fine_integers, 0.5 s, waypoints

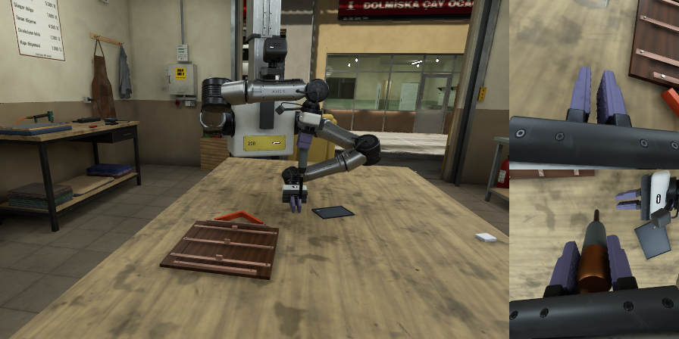R 519 -2 1078, -5 -16 -99, -96 28 0, 30. L 454 17 826, 89 -24 -39, -26 -97 0, 12. Base. Camera 1402 -413 1235, -93 26 -25, 26 96 2
51867,-158,107837,18038,-23996,1561,2979,45446,1686,82578,24806,-3325,16501,1154,0,0,0

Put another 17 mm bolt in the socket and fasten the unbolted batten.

51919,-157,107969,18044,-23999,1574,17,44678,1970,82571,24863,-3335,16412,1154,-7,3,3
